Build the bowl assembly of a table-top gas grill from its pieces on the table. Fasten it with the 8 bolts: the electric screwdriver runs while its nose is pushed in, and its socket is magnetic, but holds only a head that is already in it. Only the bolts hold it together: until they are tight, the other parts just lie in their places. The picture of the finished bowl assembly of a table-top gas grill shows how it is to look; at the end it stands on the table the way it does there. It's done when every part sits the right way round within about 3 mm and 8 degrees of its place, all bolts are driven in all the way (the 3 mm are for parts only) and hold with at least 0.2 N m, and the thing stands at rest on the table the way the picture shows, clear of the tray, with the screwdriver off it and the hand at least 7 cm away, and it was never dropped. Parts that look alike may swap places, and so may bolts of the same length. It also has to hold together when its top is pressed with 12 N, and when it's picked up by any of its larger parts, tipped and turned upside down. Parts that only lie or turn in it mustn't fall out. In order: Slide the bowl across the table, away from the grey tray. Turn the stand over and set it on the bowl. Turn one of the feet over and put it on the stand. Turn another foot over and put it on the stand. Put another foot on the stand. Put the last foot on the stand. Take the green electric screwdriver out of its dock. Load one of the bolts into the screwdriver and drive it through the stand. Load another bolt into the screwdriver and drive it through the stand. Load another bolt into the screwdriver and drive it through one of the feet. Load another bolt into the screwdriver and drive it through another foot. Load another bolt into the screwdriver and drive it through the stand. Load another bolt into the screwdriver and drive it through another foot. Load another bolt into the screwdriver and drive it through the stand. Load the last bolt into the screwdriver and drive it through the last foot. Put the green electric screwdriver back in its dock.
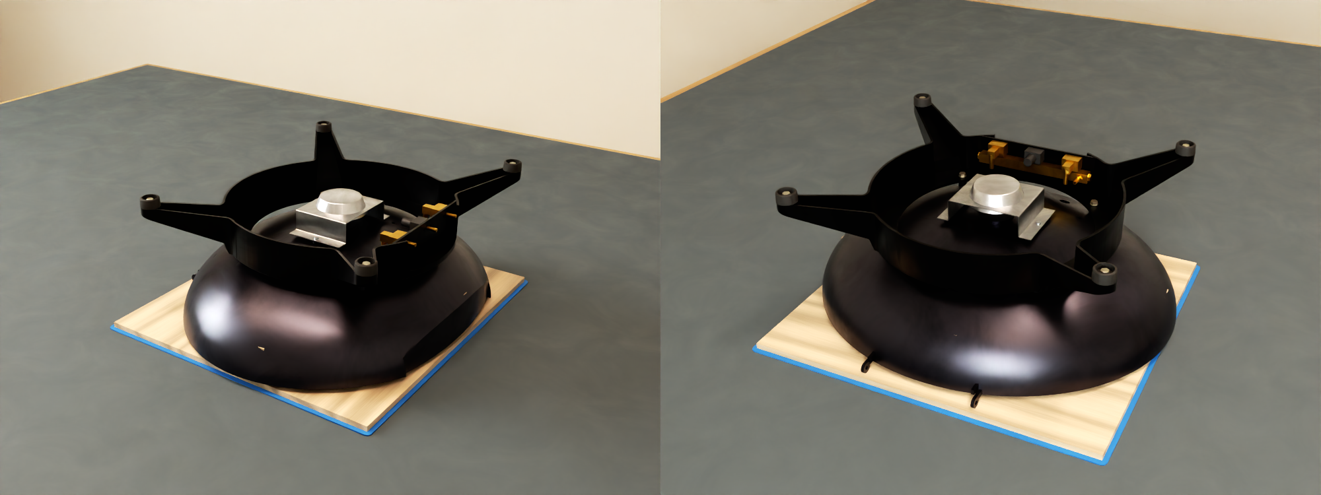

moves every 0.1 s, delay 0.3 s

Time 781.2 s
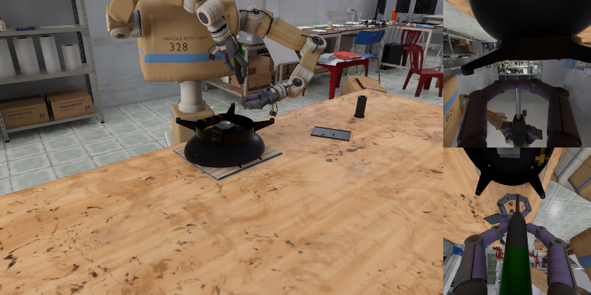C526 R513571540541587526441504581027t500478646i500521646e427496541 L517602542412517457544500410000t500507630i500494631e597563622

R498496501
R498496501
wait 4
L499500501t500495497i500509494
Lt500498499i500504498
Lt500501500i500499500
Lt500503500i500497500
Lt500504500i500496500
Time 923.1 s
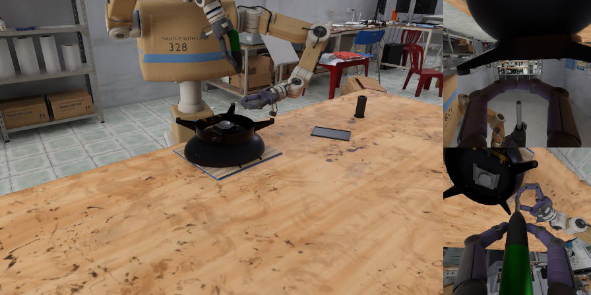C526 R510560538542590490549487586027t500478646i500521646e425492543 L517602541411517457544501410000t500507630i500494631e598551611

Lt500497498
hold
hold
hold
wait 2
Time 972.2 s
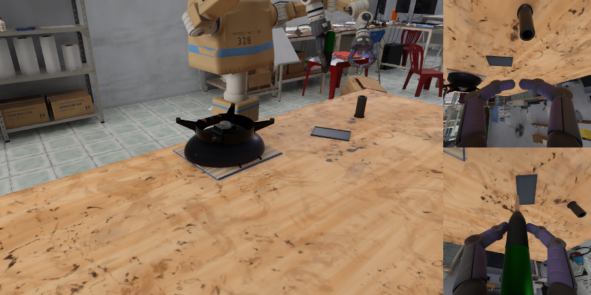C526 R594564555527595484550500587027t500478646i500521646e519495566 L652583613483576438597501475005t500511630i500489630e641517708

B508532516
B511544523
B514554529
B515560532
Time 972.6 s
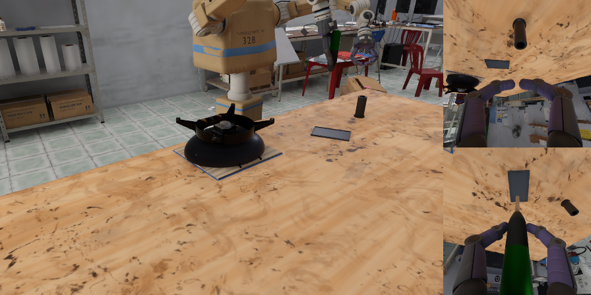C526 R600564560528595486548499588027t500478646i500521646e527495570 L657582619485577438597500477005t500511630i500489630e646516716

B515561532
B513556530
B511548526
B509537520
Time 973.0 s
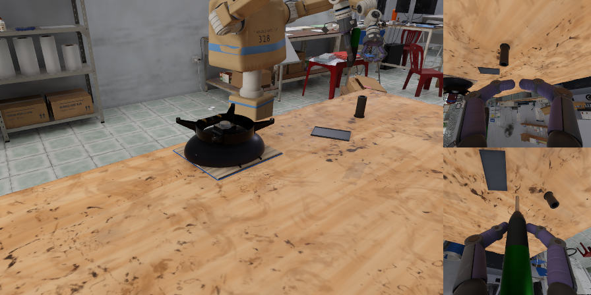C526 R624564577528595487542500591027t500478646i500521646e553495584 L676583640489577437599501484005t500511630i500489630e659517738

B505521511
hold
hold
hold
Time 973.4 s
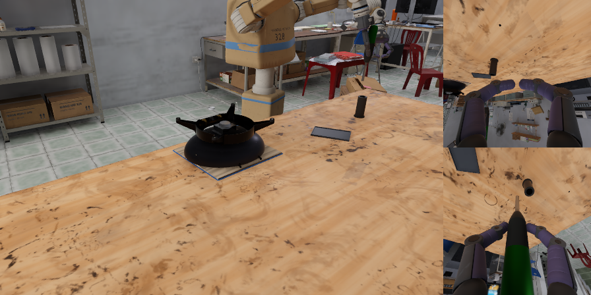C526 R651564599529595489534500594027t500478646i500521646e575495597 L697583667494576436600501492005t500511630i500489630e670517759

hold
hold
hold
hold
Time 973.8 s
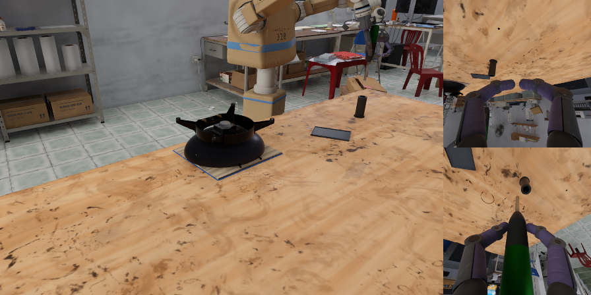C526 R652564600530595490533499594027t500478646i500521646e577495598 L698582668495577436600500493005t500511630i500489630e671516761

hold
hold
hold
hold
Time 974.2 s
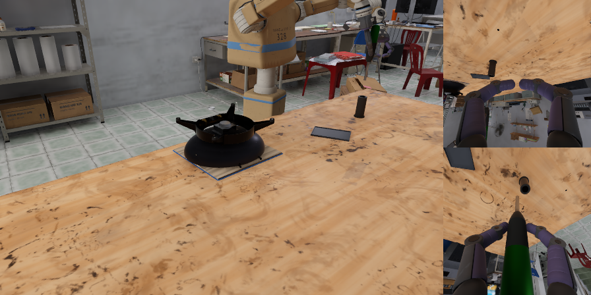C526 R653564601529595490533500594027t500478646i500521646e577495599 L699583669495577436600501493005t500511630i500489630e671517761

hold
hold
hold
hold
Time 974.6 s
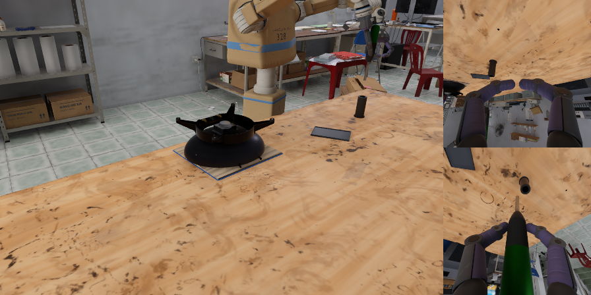C526 R652564601529595490533500594027t500478646i500521646e577495599 L699582668495577436600501493005t500511630i500489630e671517761

R498497500
R499495502
R500494504500501500500
R501497507499503499500e505498512
R502503509499504499500
R503514511499504499500
R504523511500503499500
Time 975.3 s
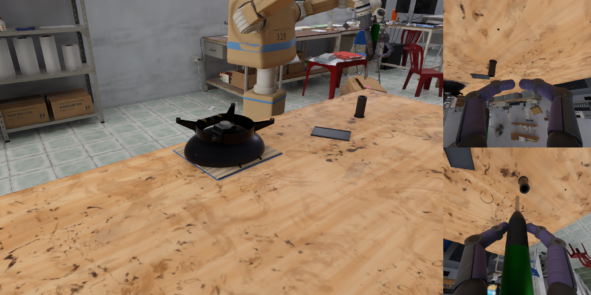C526 R653563602529595490534500594027t500478646i500521646e578495600 L699582668495577436600501493005t500511630i500489630e671517761

R503530510500503499500
R501527507
R498521505
R498513503
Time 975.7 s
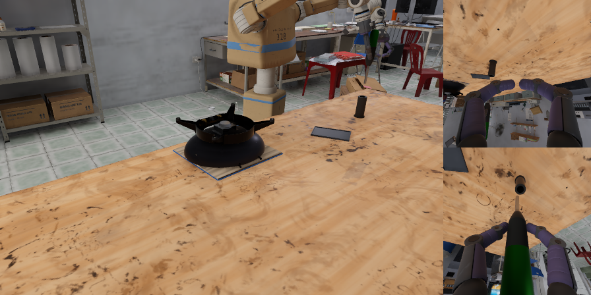C526 R655570606530595487539500592027t500478646i500521646e581497603 L699582668495577436600501493005t500511630i500489630e671517761

R497506501
R498500500500501500500
hold
hold
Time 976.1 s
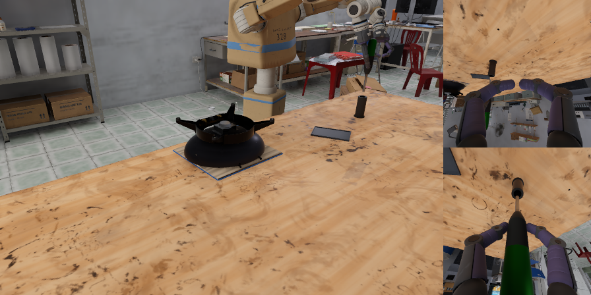C526 R656578608530594487540500592027t500478646i500521646e583502601 L699582668495577436600501493005t500511630i500489630e671517761

hold
hold
hold
hold
hold
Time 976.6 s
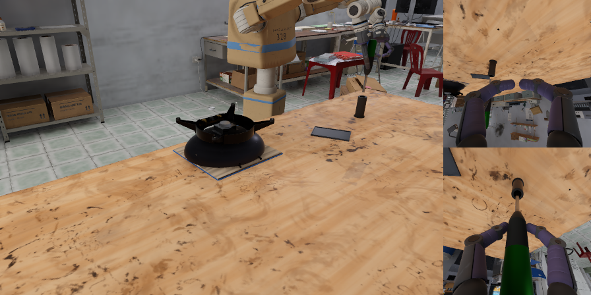C526 R656579608530595486541500591027t500478646i500521646e583503602 L699582668495577436600501493005t500511630i500489630e671517761

Ri500461479
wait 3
R498500499
R498504499e501502500
R498511499501500499500
R499518499
R499524499501500500500
R498527500
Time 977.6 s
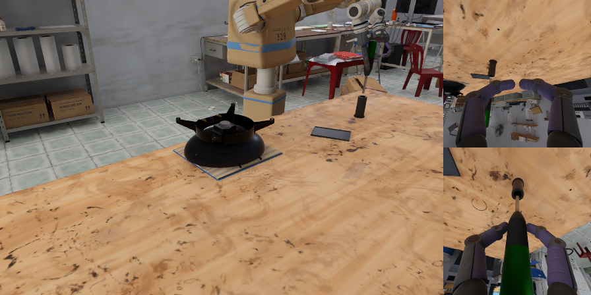C526 R656581608530595486541500591027t500478646i500521646e583503601 L699582668495577436600501493005t500511630i500489630e671517761

R498528501
R497529501
R498523501
R498516500
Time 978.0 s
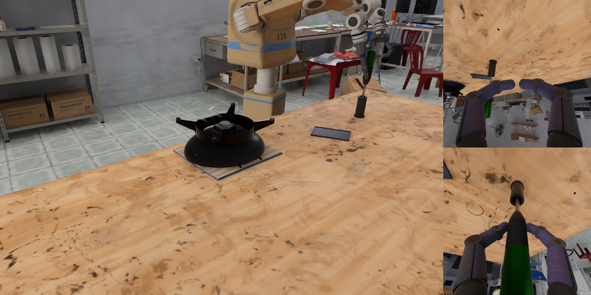C526 R656590608530595488541499591027t500478646i500521646e585508599 L699582668495577436600501493005t500511630i500489630e671517761

R498508499
hold
hold
hold
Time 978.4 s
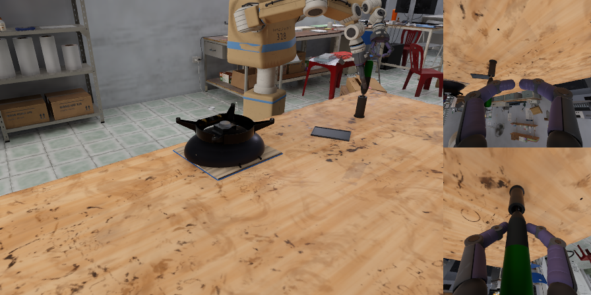C526 R656600608530595488541499591027t500478646i500521646e587515598 L699582668495577436600501493005t500511630i500489630e671517761

hold
hold
hold
hold
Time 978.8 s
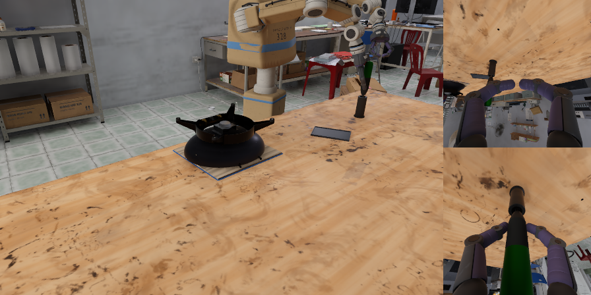C526 R656602608530595488541499591027t500478646i500521646e587516598 L699582668495577436600501493005t500511630i500489630e671517761

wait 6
R498499500
R498500499
R498502499
R498502500
R497502500
R497502500
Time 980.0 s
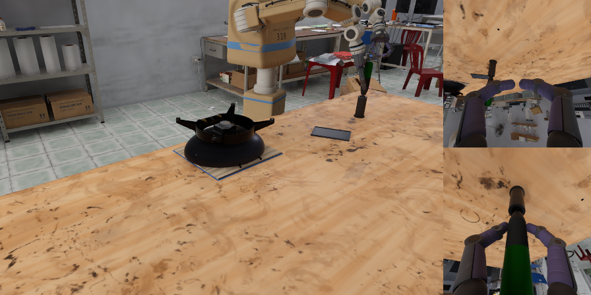C526 R656602608530595488541499591027t500478646i500521646e587516598 L699582668495577436600501493005t500511630i500489630e671517761

R497502499
R498502499
R498501499
R498502500
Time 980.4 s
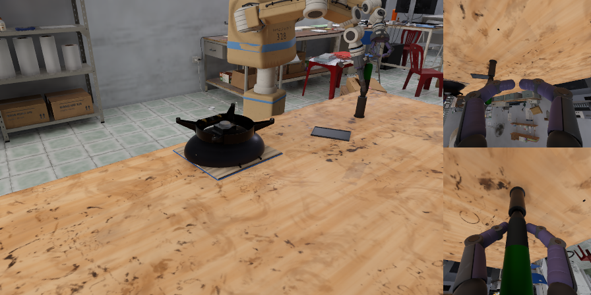C526 R656604608530595488541499591027t500478646i500521646e587517598 L699582668495577436600501493005t500511630i500489630e671517761

R498502500
R498502500
R498502500e502501504
R498502499
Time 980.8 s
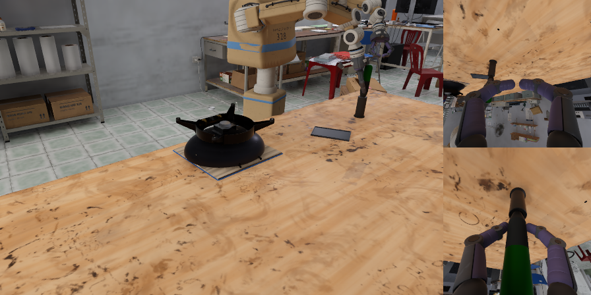C526 R656606607530595488541499591027t500478646i500521646e587518597 L699582668495577436600501493005t500511630i500489630e671517761

R498497500
R498497499
hold
hold
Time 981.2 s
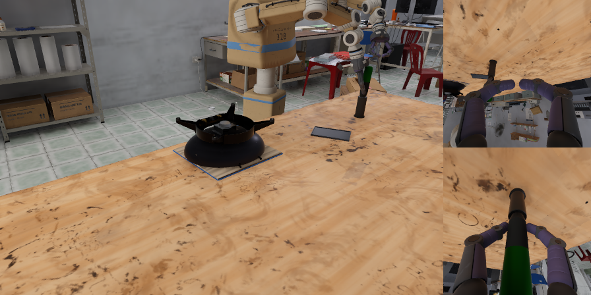C526 R656607607530595488541499591027t500478645i500521646e588518598 L699582669495577436600501493005t500511630i500489630e671517761

hold
hold
hold
R498499499t500524490i500466483
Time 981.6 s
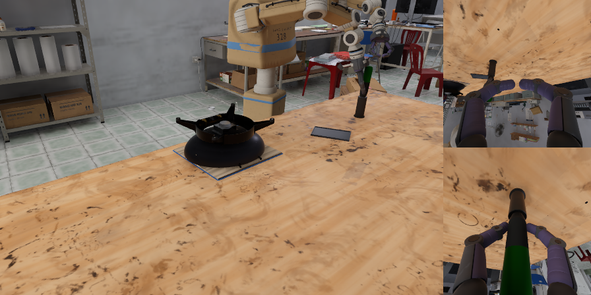C526 R656606607530595488541499591027t500478645i500522646e587518598 L699582668495577436600501493005t500511630i500489630e671517761

Rt500510497i500485495
Rt500499500i500501500
Rt500497500i500502500
Rt500495500i500503500
Rt500486500i500512500
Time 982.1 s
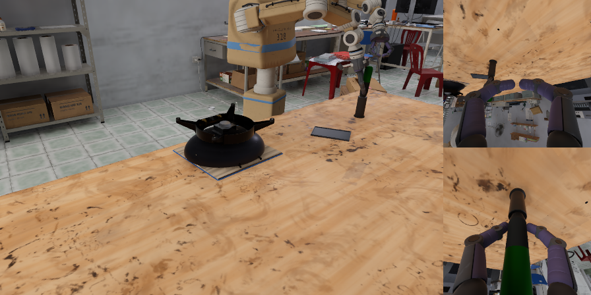C526 R656606607530595488541499591028t500478646i500522646e587518598 L699582668495577436600501493005t500511630i500489630e671517761

Rt500488500i500514500
Rt500493500i500509500
Rt500498500i500503500
hold
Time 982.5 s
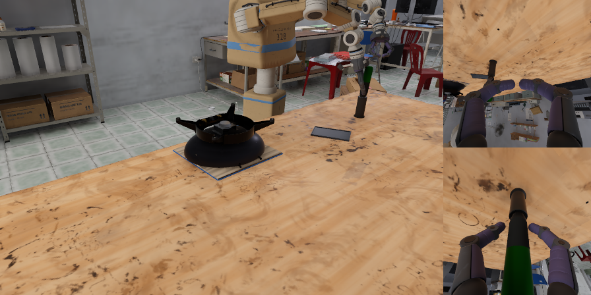C526 R656606607530595488541499591041t500471646i500528646e587518598 L699582668495577436600501493005t500511630i500489630e671517761

Ri500499500
R499497500
R499494500
R495489501
R489485504
R481482507
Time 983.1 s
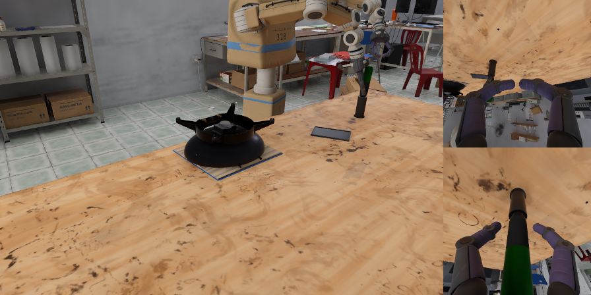C526 R656606607530595488541499591056t500464646i500536646e587518598 L699582668495577436600501493005t500511630i500489630e671517761

R474480511
R470479513
R470480513
R476483510
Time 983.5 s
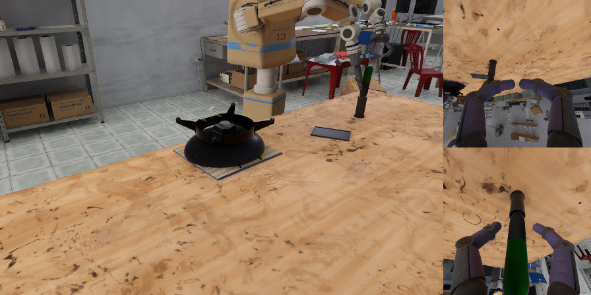C526 R653601609530595488541499591056t500464646i500536646e585514596 L699582668495577436600501493005t500511630i500489630e671517761

R483488507
R491494504
hold
hold
